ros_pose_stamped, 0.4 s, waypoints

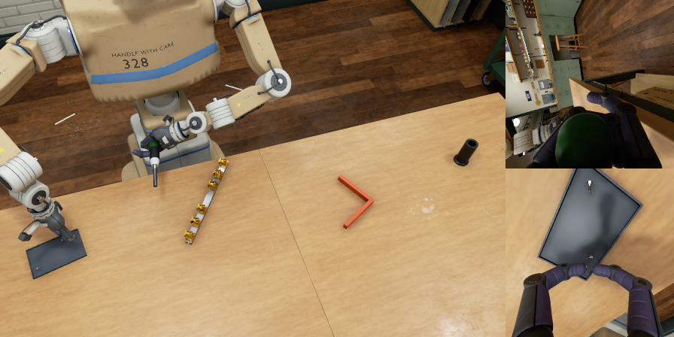R 422 -415 23, 0 0 -100, -83 -56 0, 8, tips 0 -13 130, 0 12 130. L 240 -151 69, -23 -88 -43, 12 41 -90, 0, tips 0 4 140, 0 19 66. Base. Camera 1150 -151 1131, -54 24 -81, 40 92 1
right_pose: {position: {x: 0.4219, y: -0.4148, z: 0.0228}, orientation: {x: 0.884, y: -0.468, z: 0.000, w: 0.001}}
right_gripper: {position: 0.0079}
right_thumb: {thumb_x: 0.0000, thumb_y: -0.0129, thumb_z: 0.1299}
right_index: {index_x: 0.0000, index_y: 0.0116, index_z: 0.1301}
left_pose: {position: {x: 0.2397, y: -0.1508, z: 0.0687}, orientation: {x: -0.111, y: -0.838, z: 0.531, w: 0.064}}
left_gripper: {position: 0.0000}
left_thumb: {thumb_x: 0.0000, thumb_y: 0.0037, thumb_z: 0.1398}
left_index: {index_x: 0.0000, index_y: 0.0186, index_z: 0.0661}
base: {forward: 0.0000, left: 0.0000, turn_left: 0.000}

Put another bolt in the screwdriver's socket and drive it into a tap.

right_pose: {position: {x: 0.4180, y: -0.4177, z: 0.0085}, orientation: {x: 0.916, y: -0.402, z: 0.002, w: 0.001}}
right_gripper: {position: 0.0000}
right_thumb: {thumb_x: 0.0000, thumb_y: -0.0058, thumb_z: 0.1299}
right_index: {index_x: 0.0000, index_y: 0.0054, index_z: 0.1303}
left_pose: {position: {x: 0.2399, y: -0.1507, z: 0.0691}, orientation: {x: -0.112, y: -0.839, z: 0.529, w: 0.062}}
left_thumb: {thumb_x: 0.0000, thumb_y: -0.0031, thumb_z: 0.1381}
left_index: {index_x: -0.0030, index_y: -0.0114, index_z: 0.0211}
base: {forward: 0.0000, left: -0.0002, turn_left: 0.000}
